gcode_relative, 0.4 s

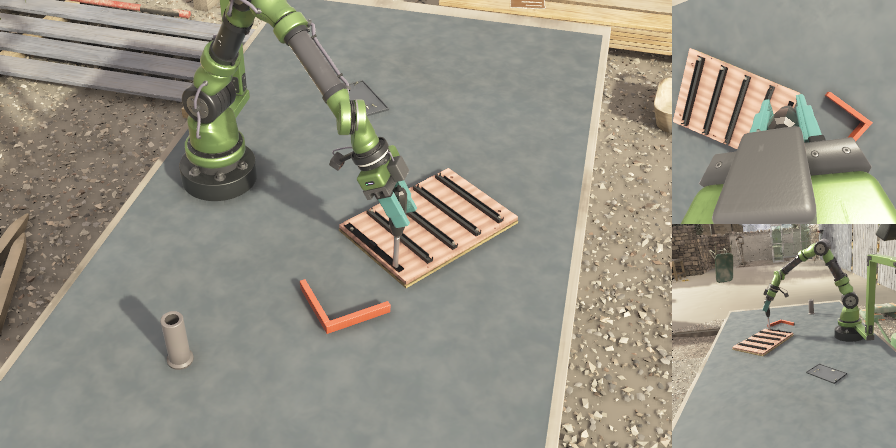R 470 -191 161, 47 -3 -88, -7 -100 -1, 34. Camera 716 -1380 1203, -23 71 -66, 96 29 -2

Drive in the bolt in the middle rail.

G91 G1 X0.0 Y0.4 Z7.3 A0.0 B0.1 C1.5 S0.0
